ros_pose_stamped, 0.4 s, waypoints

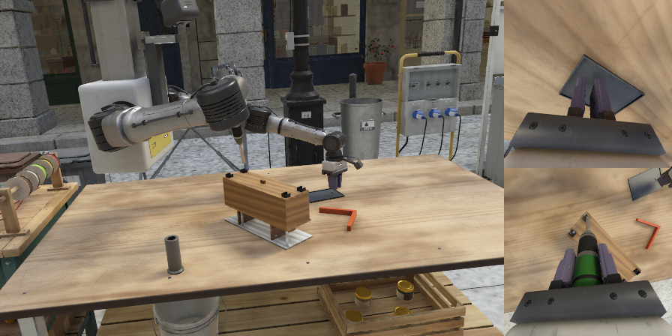R 342 18 354, 6 38 -92, 97 19 14, 33. L 679 257 45, 1 -2 -100, -67 -74 1, 12. Base. Camera 564 -1317 629, -13 94 -30, 99 11 -6
right_pose: {position: {x: 0.3425, y: 0.0182, z: 0.3542}, orientation: {x: -0.614, y: -0.764, z: -0.170, w: 0.100}}
right_gripper: {position: 0.0332}
left_pose: {position: {x: 0.6787, y: 0.2574, z: 0.0454}, orientation: {x: 0.932, y: -0.361, z: 0.007, w: 0.006}}
left_gripper: {position: 0.0116}
base: {forward: 0.0000, left: 0.0000, turn_left: 0.000}

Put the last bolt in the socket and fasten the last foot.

right_pose: {position: {x: 0.3427, y: 0.0182, z: 0.3548}, orientation: {x: -0.614, y: -0.764, z: -0.171, w: 0.100}}
right_gripper: {position: 0.0005}
left_pose: {position: {x: 0.6805, y: 0.2566, z: 0.0339}, orientation: {x: 0.885, y: -0.466, z: 0.007, w: 0.005}}
base: {forward: 0.0000, left: -0.0002, turn_left: 0.000}
